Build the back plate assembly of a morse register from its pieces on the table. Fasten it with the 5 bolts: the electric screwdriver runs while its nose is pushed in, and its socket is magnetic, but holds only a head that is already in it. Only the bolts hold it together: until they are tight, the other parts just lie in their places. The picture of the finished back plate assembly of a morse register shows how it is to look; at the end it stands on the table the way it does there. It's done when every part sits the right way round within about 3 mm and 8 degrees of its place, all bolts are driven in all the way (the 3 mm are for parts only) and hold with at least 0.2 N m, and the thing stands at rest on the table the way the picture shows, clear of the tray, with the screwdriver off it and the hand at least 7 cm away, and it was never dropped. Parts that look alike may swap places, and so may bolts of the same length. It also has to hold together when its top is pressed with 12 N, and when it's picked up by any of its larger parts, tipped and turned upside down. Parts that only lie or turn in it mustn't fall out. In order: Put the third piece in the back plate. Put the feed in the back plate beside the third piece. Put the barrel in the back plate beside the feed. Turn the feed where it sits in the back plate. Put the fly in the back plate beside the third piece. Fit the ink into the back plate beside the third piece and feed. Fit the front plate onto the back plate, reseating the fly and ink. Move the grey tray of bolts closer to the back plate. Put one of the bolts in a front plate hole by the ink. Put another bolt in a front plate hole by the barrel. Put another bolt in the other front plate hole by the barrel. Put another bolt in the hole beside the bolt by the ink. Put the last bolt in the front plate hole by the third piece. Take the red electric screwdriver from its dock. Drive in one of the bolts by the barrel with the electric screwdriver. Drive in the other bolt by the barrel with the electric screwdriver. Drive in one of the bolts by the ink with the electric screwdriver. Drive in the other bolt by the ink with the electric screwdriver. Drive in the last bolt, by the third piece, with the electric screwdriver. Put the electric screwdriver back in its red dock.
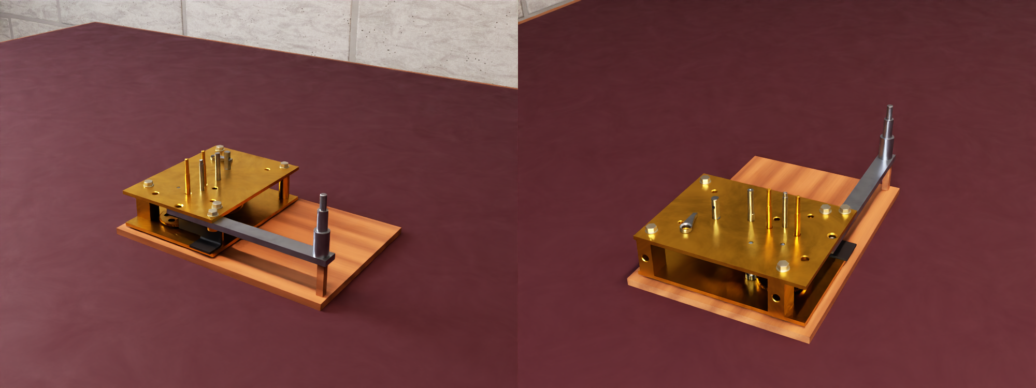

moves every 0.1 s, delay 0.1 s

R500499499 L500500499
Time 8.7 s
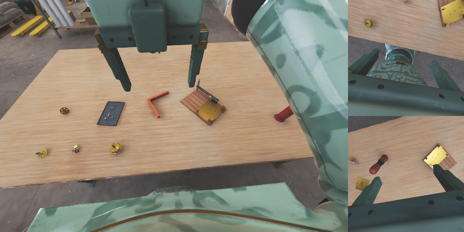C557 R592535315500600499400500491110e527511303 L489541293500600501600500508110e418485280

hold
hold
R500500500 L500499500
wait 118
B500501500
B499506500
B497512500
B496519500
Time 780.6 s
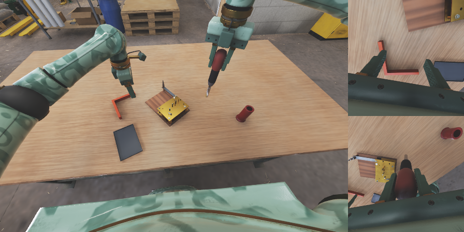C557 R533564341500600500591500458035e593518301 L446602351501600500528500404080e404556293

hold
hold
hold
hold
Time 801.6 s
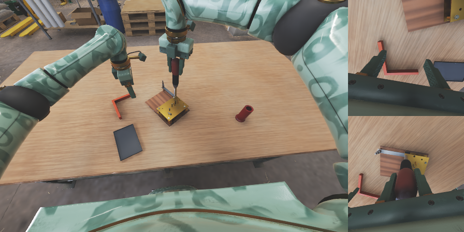C557 R498580356500600501591500458035e556523313 L446603352501600500528500404080e404557294

hold
hold
R500505500
hold
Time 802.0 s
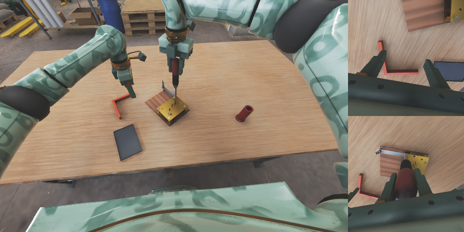C557 R498580356500600501591500458035e556522312 L446603352501600500528500404080e404557294

hold
R500504500
R500501500
R500499500
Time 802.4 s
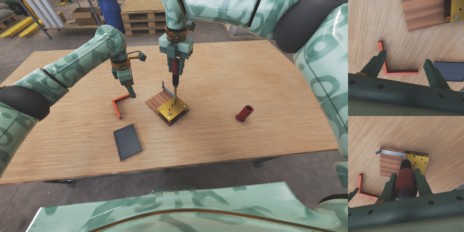C557 R498580356500600501591500458035e556522312 L446603352501600500528500404080e404556294

R499496500
R499492500
R499488499
R500484497
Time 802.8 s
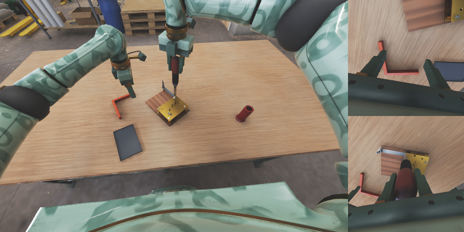C557 R497578356499600501591501458035e556521312 L446603351501600500528500404080e404556293

R500487496
R499492496
R499499496
R499503496
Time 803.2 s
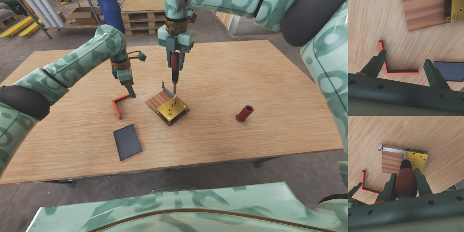C557 R497574355499600501591501458035e556519311 L446603352501600500528500404080e404556293

R500504497
R500502499
R500501499
hold
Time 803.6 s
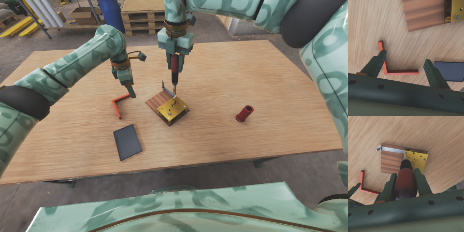C557 R497576354499600501591501458035e557519311 L446603352501600500528500404080e404556293

hold
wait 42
R502500500
R503502501
R503503502
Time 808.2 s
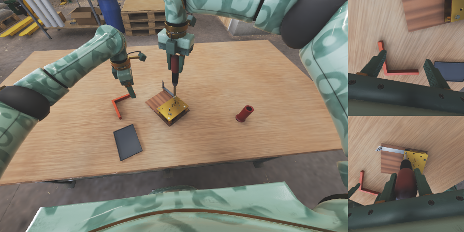C557 R497576354499600501591501458035e557520311 L446603352501600500528500404080e404556293

R503502502
R503502502
hold
R500500500499500500500
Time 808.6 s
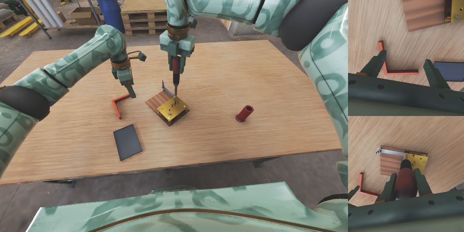C557 R499578355499600501591501458035e557521312 L446603352501600500528500404080e404556293

R500500499
R500501499
R500501499
R500498499
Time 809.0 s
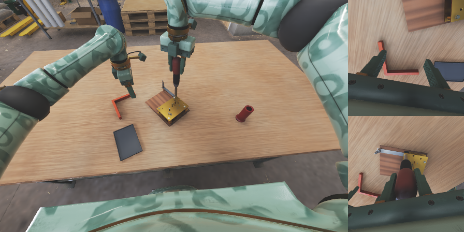C557 R499579355499600500591501458035e557521312 L446603352501600500528500404080e404556293

hold
hold
hold
hold
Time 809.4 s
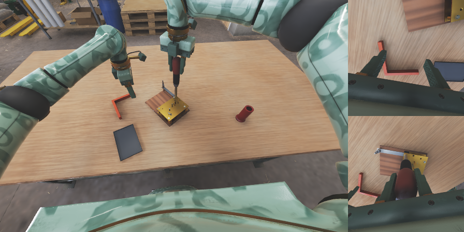C557 R498579355499600500591500458035e557521312 L446603352501600500528500404080e404556293

hold
hold
hold
hold
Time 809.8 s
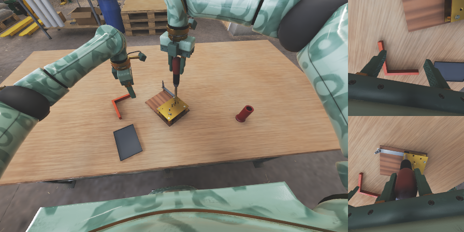C557 R498579355499600500591501458035e557521312 L446603352501600500528500404080e404556293

hold
R500499499
hold
hold
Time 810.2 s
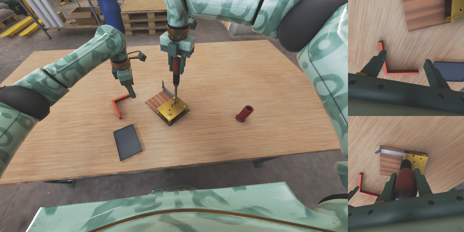C557 R498579355499600500591501458035e557521312 L446603352501600500528500404080e404556293

R499499500
hold
R499499500
R499499500
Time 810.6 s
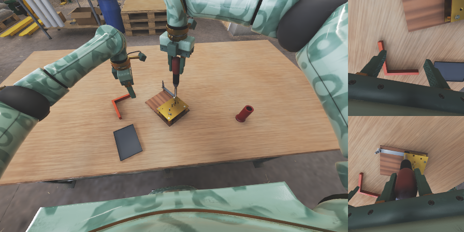C557 R498579356499600500591500458035e557521312 L446603352501600500528500404080e404556293

R499499501
R499498500
hold
hold
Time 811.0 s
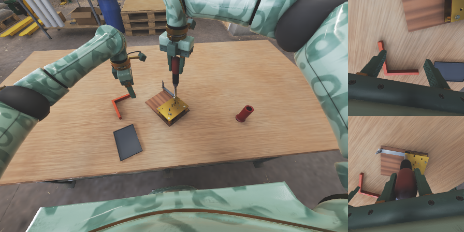C557 R498579356500600500591500458035e556522312 L446603352501600500528500404080e404556293

R500498500
hold
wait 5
R500500499
R500503499
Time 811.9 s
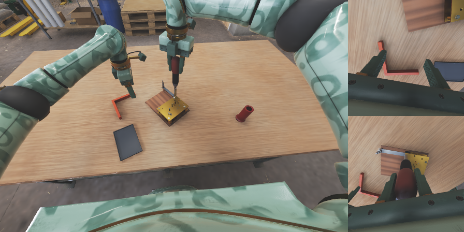C557 R498579356499600500591501458035e556522312 L446603352501600500528500404080e404556293

R500505499
R500505499
R500504499500500500500
R500504499
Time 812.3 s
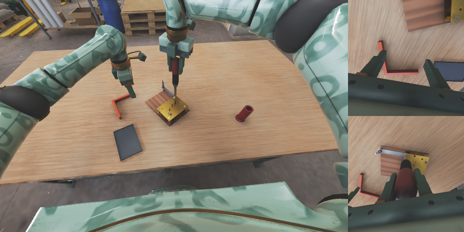C557 R498580356499600500591501458035e556522312 L446603352501600500528500404080e404557293

hold
R500505500
hold
hold
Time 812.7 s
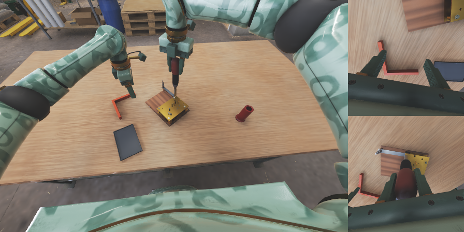C557 R498580356500600500591500458035e556522312 L446603352501600500528500404080e404557294

R500505499
hold
hold
hold
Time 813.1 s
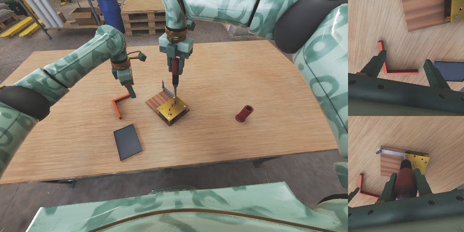C557 R497580356500600501591500458035e556522312 L446603352501600500528500404080e404557294

hold
hold
hold
hold
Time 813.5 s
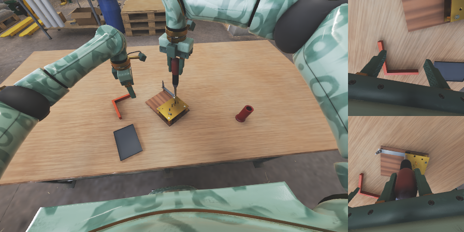C557 R498580356500600501591500458035e556522312 L446603352501600500528500404080e404557294

hold
hold
R500506500
hold
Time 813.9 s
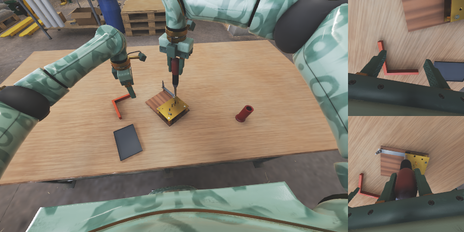C557 R498580356500600501591500458035e556522312 L446603352501600500528500404080e404557294

R500505500
hold
hold
hold
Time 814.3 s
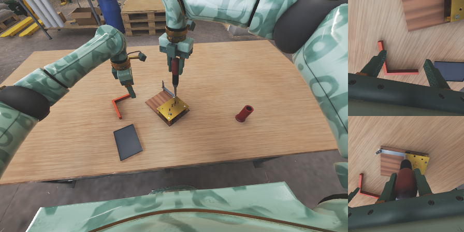C557 R498580356500600500591500458035e555522312 L446603352501600500528500404080e404557294

hold
hold
hold
hold
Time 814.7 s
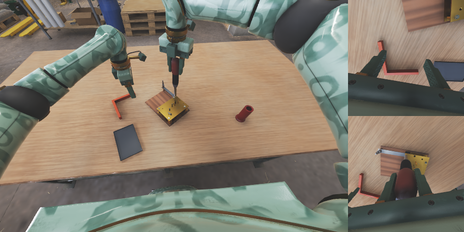C557 R498580356500600500591500458035e555522312 L446603352501600500528500404080e404556294

R500506499
hold
R500505500
hold
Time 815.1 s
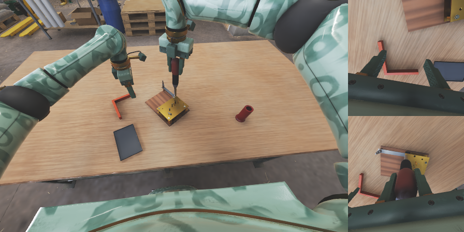C557 R497580356500600501591500458035e556522312 L446603352501600500528500404080e404557294

hold
hold
hold
hold
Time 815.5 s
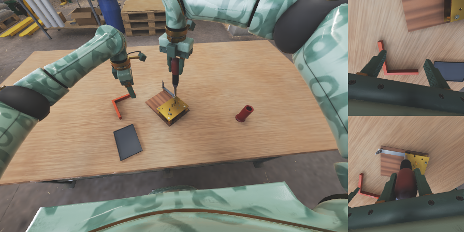C557 R498580356500600500591500458035e555522312 L446603352501600500528500404080e404556294

hold
Re500496499
hold
hold
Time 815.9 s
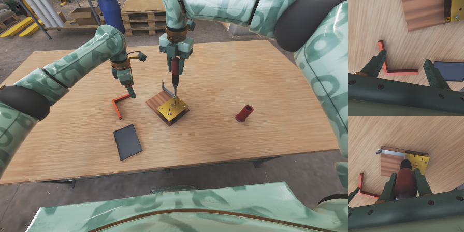C557 R498580356500600500591501458035e555521312 L446603352501600500528500404080e404557294

hold
hold
hold
hold
R500503500
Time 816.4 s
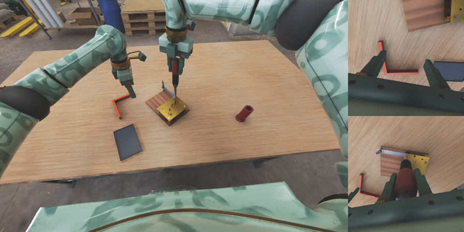C557 R498580356500600500591500458035e555521312 L446603352501600500528500404080e404557294

R501501500
R501498500
R500495499
R499492499
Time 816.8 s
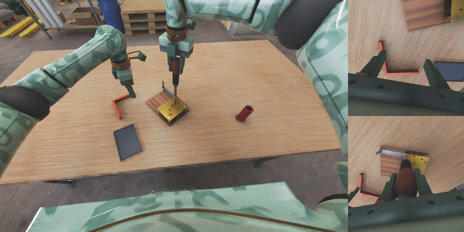C557 R498579356500600500591500458035e555520312 L446603352501600500528500404080e404556293

R499487498
R499485497
R499488496
R499494495
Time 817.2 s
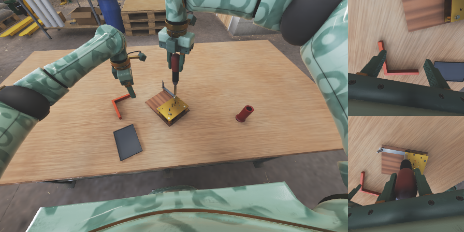C557 R497575356499600500591501458035e555518311 L446603352501600500528500404080e404556293

R499500495
R499503496
R499504497
R500503499
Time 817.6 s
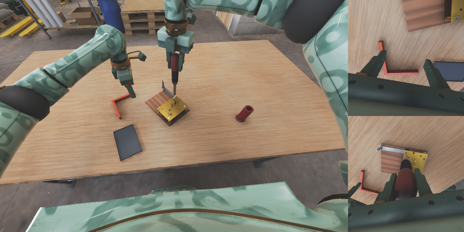C557 R497575354500600500591501458035e556517311 L446603352501600500528500404080e404556293

R500501499
hold
R500498499
hold
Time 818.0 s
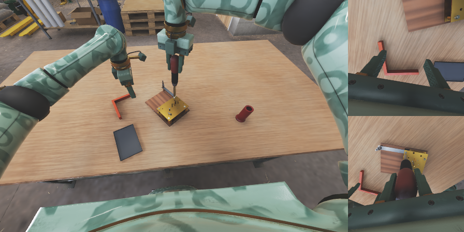C557 R497576354499600500591500458035e556518311 L446603352501600500528500404080e404556293

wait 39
R501499500
R503501501
R504502502
R504502502
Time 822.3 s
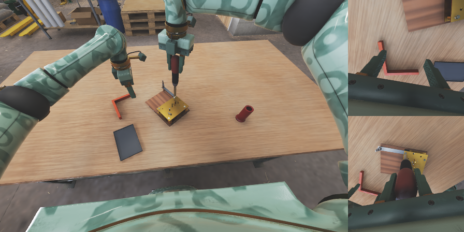C557 R498577354499600500591501458035e556518311 L446603352501600500528500404080e404556293

R504502501
R503501500
hold
R500499499
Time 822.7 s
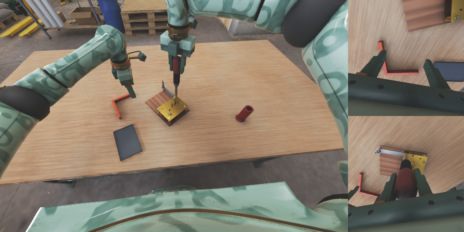C557 R499578355499600500591501458035e557519311 L446603352501600500528500404080e404556293

R499500499
R499501499
R500501499
R500501499
R500498499
